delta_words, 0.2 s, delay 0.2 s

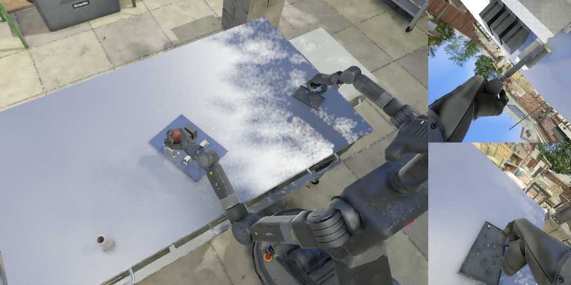R 569 1201 1007, -10 99 -4, -77 -5 64, 3, tips 17 34 107, 19 60 107, 6 43 74, -10 40 66, -21 39 60. L -172 1085 631, -100 2 0, 0 -11 -99, 0, tips 35 -62 104, 20 -35 71, 5 -34 71, -9 -30 68, -21 -28 66. Base. Camera 1244, 4 87 50, 100 -4 0

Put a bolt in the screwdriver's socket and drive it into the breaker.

R right 0 open 1t500500499i500500500m500500500r500500499l500500500 L left 1 down 7 tipaway 0t499497499i501492485m499489484r499490482l499487482 B500500500
